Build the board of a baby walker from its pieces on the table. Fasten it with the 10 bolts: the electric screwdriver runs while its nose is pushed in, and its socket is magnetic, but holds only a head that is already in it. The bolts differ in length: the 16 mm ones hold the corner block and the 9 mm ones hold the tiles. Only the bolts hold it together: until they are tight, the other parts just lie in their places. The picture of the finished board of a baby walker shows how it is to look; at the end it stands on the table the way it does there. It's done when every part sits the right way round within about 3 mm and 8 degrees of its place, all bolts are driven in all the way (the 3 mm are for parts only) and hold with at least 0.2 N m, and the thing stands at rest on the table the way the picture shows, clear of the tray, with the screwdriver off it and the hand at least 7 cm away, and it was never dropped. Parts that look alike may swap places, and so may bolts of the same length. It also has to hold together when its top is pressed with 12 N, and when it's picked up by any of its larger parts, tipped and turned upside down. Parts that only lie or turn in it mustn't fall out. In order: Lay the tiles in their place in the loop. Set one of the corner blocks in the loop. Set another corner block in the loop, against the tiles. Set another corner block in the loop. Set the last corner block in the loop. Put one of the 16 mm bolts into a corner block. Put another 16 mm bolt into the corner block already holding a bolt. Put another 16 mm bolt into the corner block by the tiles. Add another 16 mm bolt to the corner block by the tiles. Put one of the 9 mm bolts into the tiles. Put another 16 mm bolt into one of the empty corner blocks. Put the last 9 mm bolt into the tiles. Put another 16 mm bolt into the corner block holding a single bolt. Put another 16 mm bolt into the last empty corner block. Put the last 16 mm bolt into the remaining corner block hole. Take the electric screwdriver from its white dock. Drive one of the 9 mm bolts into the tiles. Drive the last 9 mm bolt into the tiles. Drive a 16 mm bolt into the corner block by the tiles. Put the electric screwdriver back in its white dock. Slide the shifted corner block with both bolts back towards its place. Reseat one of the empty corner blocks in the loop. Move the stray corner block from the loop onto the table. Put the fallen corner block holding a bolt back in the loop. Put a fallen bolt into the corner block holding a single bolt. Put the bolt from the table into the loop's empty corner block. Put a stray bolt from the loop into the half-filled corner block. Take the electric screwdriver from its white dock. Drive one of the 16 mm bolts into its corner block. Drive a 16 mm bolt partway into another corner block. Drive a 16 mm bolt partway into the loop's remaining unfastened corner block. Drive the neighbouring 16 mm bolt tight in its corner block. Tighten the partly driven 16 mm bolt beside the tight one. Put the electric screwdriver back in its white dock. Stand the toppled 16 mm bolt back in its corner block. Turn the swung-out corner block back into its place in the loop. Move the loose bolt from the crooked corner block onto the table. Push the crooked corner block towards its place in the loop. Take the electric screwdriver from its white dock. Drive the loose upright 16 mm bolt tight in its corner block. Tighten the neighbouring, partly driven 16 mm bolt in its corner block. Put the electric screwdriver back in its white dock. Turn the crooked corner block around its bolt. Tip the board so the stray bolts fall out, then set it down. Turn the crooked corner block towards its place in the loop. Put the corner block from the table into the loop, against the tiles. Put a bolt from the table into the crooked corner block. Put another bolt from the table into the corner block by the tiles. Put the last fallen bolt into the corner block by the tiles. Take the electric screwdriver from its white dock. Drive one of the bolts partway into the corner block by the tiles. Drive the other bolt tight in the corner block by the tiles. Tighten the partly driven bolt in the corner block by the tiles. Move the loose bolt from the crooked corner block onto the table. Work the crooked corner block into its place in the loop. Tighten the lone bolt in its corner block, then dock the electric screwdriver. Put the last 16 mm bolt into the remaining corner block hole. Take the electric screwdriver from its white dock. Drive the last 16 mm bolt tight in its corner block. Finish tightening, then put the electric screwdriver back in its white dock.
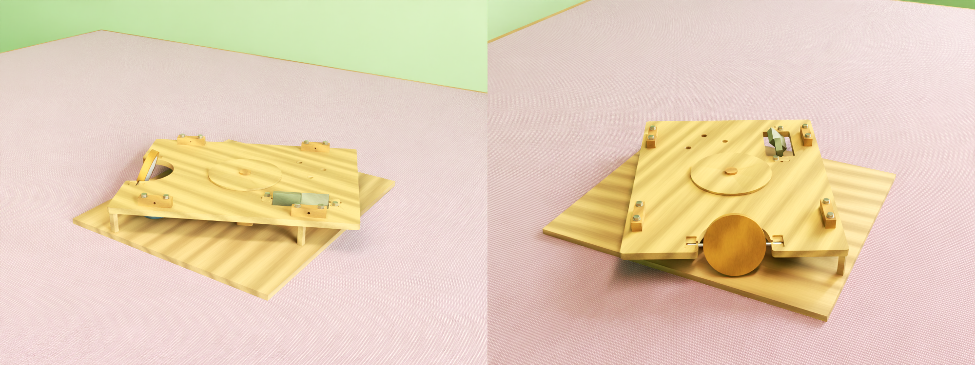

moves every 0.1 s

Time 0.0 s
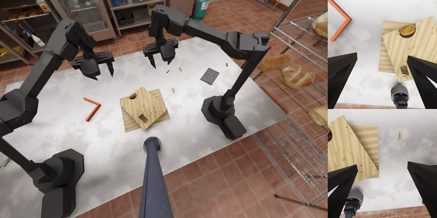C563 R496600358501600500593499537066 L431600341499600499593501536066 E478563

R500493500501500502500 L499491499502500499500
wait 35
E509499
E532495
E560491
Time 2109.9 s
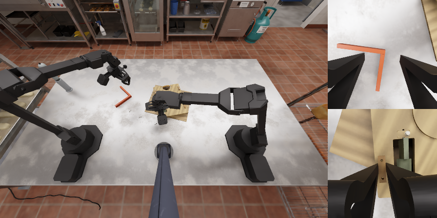C560 R488655331491596527597503524008 L439635369513598516578500437046 E500560

R500501502
R500501503
R500501503
hold
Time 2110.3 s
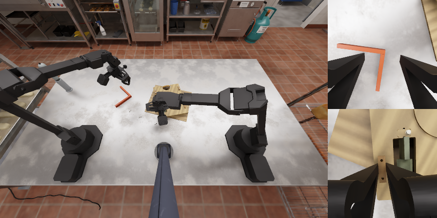C560 R488657331491596527597503524008 L439635369513598516578500437046 E500560

R499499502
R499498502
R499498502
R499498501
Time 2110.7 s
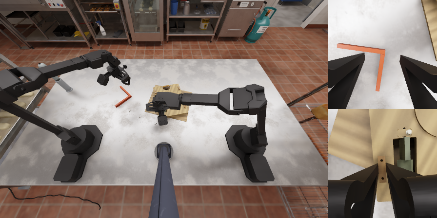C560 R488658331491596527597503524008 L439635369513598516578500438046 E500560

R499498500
hold
hold
R498497499
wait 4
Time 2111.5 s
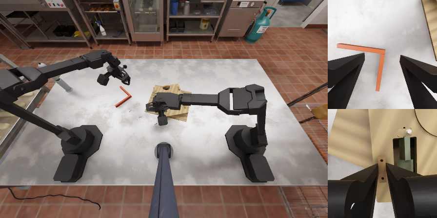C560 R488658331491596527597503523008 L439635369513598516578500438046 E500560

hold
hold
hold
hold
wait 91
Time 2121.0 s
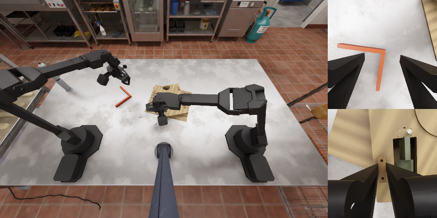C560 R488658331491596527597503523008 L439634369513598516578500438046 E500560

R498497499500500501514
R498493500501500502510
R497487501501500503500
R496485502
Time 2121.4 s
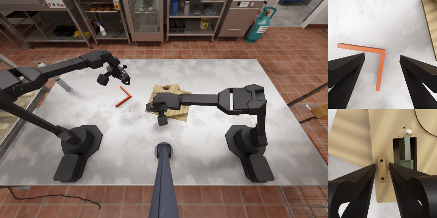C560 R488658331491596527597503523018 L439634369513598516578500438046 E500560

R496484502
R495477501501500504500
R494467499501500505500
R495454500
R498442503 L501491501
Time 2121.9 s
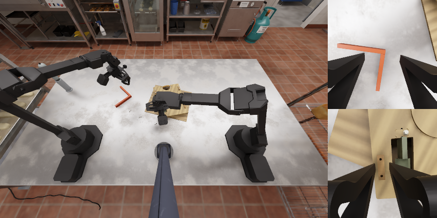C560 R489655331492596527597502523018 L439634369513598516578500438046 E500560

R508441513501497504500 L504495499501501499500
R521447526500494502512 L509502495500503500500
R532457540500493501500 L517508486499507501500
R541465548500493501500 L525513476499510502466
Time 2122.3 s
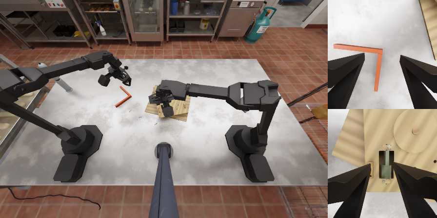C560 R495644338491596526595501531030 L442636367513598514576500435046 E500560

R546472547499492500500 L531517465498514503500
R546473542499491501500 L535520456498517503500
R547474538499490501500 L535522451497518504500
R549474535500491502500 L533524448497519504500
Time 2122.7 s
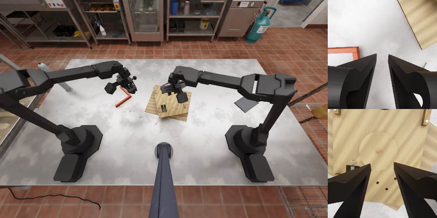C560 R511640352492597522591498542030 L452643353511599509563500423012 E500560

R551475534501491502500 L529524446498520504500
R554476533501490502500 L526524445498520504500
R556478530501490502500 L523525445498520504500
R558479527501490502500 L519526447498519505500
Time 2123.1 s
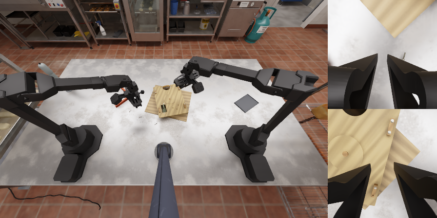C560 R528637363491598519585497553030 L461651335507600503545500411012 E500560

R559481522502490503500 L514527457499515504500
R558482518502490503500 L509526469499511503500
R554483515503491503500 L505523483500507501500
R548485512503492503500 L502518493
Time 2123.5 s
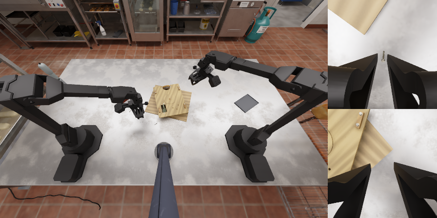C560 R547635369489598518578497563030 L463660325503600501534500406012 E500560

R538486508503494503500 L502512498
R527488505503496503500
R515489502
R507490501502499502500
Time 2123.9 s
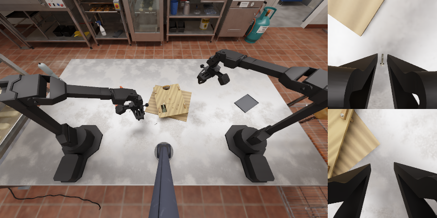C560 R556634370487597518575498567030 L464662325503600501534500406012 E500560

hold
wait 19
L501500500
L500503500
L500505499
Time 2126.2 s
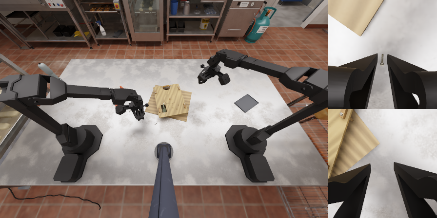C560 R556634370487598518574498567030 L463663325503600501534500406012 E500560

L499506499
L500506499
L500506500
L501505500
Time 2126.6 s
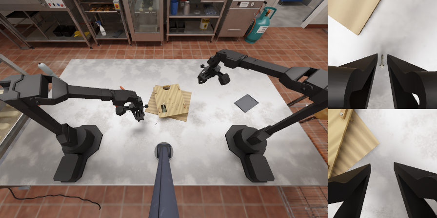C560 R556634370487598518574498567030 L463665325503600501534500406012 E500560

L501504500
L501503500
L501502500
L501502501
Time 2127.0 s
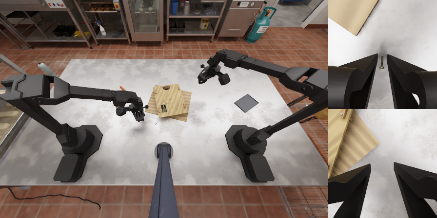C560 R556634370487598518574498567030 L463667324503600501534500406012 E500560

hold
L501501501
hold
L501500501500500499488
hold
